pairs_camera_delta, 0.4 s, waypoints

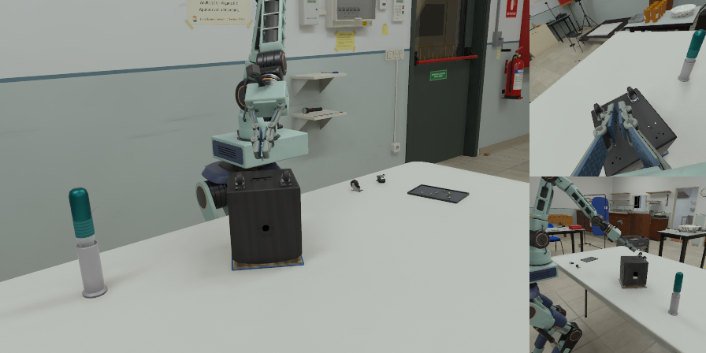R -6 -60 980, -8 80 -60, -98 4 19, 6. Base. Camera 1216, -5 -96 -28

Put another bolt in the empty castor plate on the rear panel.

position x=-35 y=+22 z=-26 rotation rx=-0.7 ry=+2.2 rz=+3.3 grip=-6 | base forward=+0 left=+0 turn_left=+0.0
